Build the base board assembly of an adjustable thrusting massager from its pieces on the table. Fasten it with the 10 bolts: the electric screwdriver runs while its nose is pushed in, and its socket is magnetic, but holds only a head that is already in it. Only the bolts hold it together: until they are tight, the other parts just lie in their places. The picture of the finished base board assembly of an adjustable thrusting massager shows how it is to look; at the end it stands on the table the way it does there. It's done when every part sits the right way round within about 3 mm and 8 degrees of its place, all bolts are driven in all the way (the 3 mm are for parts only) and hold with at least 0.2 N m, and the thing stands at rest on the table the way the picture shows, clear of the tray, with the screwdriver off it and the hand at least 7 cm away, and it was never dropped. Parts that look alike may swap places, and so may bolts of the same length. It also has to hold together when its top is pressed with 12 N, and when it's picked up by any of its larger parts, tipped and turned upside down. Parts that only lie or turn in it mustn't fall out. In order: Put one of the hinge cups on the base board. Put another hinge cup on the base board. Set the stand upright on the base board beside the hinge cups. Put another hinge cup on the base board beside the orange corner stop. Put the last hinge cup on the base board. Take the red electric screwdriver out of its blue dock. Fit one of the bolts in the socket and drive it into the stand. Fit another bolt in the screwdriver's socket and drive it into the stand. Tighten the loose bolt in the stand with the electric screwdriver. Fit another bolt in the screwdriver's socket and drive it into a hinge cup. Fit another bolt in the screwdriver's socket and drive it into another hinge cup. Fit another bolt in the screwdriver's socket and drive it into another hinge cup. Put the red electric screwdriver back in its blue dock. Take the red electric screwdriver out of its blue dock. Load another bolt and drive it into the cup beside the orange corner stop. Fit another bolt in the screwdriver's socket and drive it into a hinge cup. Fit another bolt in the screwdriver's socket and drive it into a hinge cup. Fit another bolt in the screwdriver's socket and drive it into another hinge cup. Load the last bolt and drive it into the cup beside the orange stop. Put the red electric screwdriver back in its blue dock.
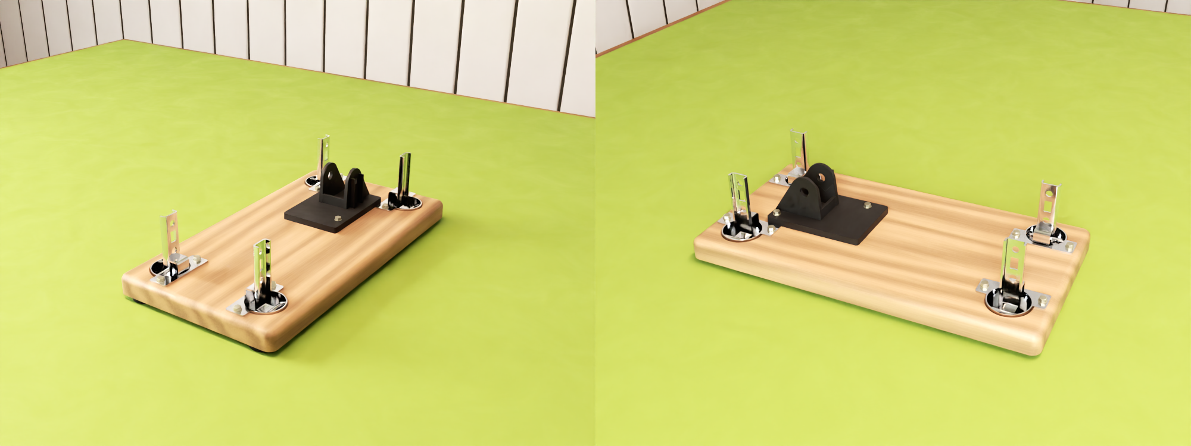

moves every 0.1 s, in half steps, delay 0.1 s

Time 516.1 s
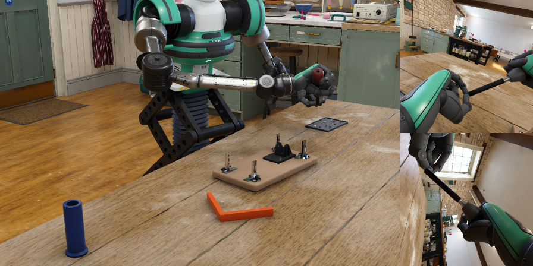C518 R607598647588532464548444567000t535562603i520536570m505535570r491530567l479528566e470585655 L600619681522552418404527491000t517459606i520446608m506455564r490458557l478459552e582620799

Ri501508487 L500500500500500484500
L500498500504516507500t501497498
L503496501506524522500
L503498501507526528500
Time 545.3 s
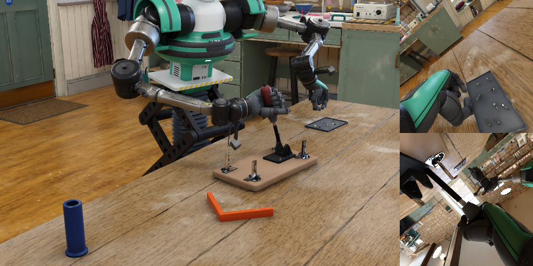C518 R569605634596481481521511597000t535563603i520537570m506535570r491530567l479529566e447591659 L615639735506600495438500422004t517467606i518439608m506457574r490460566l478461560e619574795

R485502497501502490500
R491496500500500496500l499510482
R491490500499500498500
R487478498
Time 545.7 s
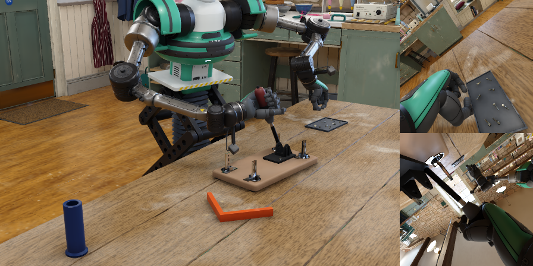C518 R566605633595474480522508597000t535563603i520537569m506535570r491530567l479529566e446593661 L615639735506600495438500422004t517467606i518439608m506457574r490460566l478461560e619574795

R486468499
R489474501r498510483
hold
hold
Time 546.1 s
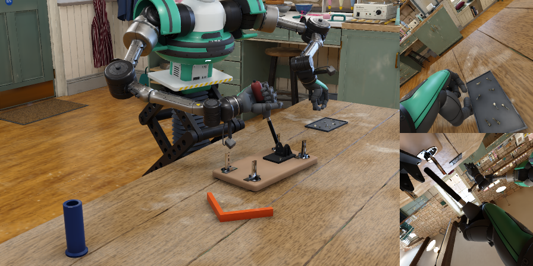C518 R564600633595474480523508597000t535563603i520537569m506535570r491530567l479529566e442591661 L615639735506600495438500422004t517467606i518439608m506457574r490460566l478461560e620574795

hold
Ri500507487
R500498500
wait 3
Rl499510481
hold
Ri501507487
hold
Rr499510483
hold
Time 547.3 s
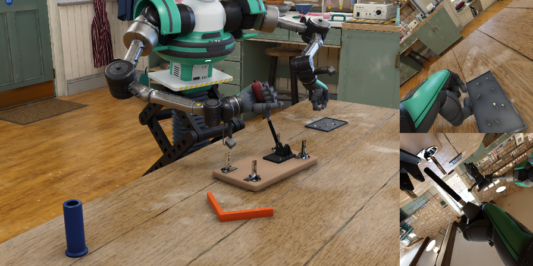C518 R564600633595474480523508597000t535563603i520537569m505535570r491530567l479529565e443591661 L615639735506600495438500422004t517467606i518439608m506457574r490460566l478461560e620574795

hold
hold
hold
hold
Rm499507487
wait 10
Rl500510482
hold
R500496500m500507487
R501478502
R501460502
R507456484500508509500
R513466467501518518500
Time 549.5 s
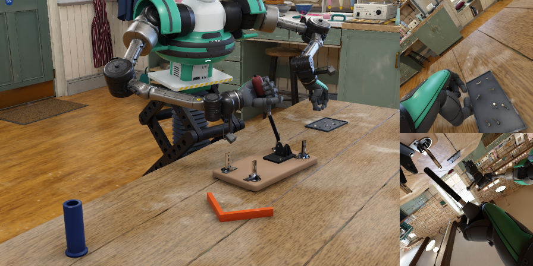C518 R564595633595475480523508597000t535563603i520537569m505535570r491530567l479529565e442590660 L615639735506600495438500422004t517467606i518439608m506457574r490460566l478461560e620574795

R519482457501526522500l499510482
R521498451502528524500
R522502450502528524500
R523502452501528527500
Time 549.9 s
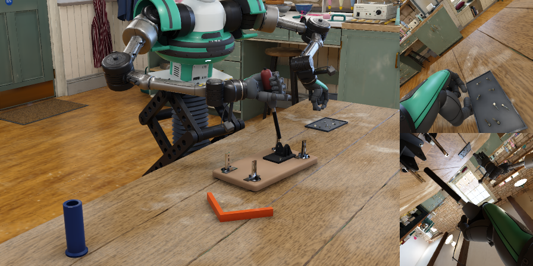C518 R569593622592489463538512591000t535563603i520537569m505535570r491530567l479529565e441584658 L615639735506600495438500422004t517467606i518439608m506457574r490460566l478461560e620574795

R523504455501528527500
R521506456502528524500
R513524467501522518500
R507542480502514512500
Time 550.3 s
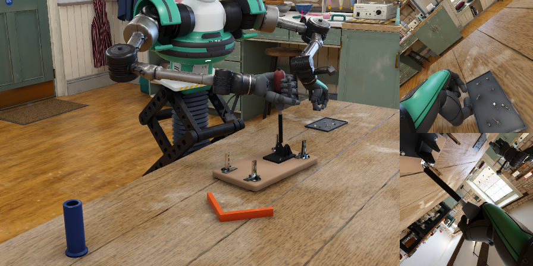C518 R573595612584504445553519583000t535563603i520537569m505535570r491530567l479529565e445577654 L615639735506600495438500422004t517467606i518439608m506457574r490460566l478461560e620574795

R502548492
R502538499
R499522503
hold
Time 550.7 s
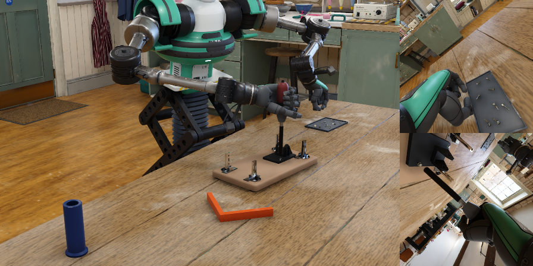C518 R574604610581508442555521581000t535563603i520537569m505535570r491530567l479529565e447579654 L615639735506600495438500422004t517467606i518439608m506457574r490460566l478461560e620574795

hold
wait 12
R500500500
R499506498
R499508498
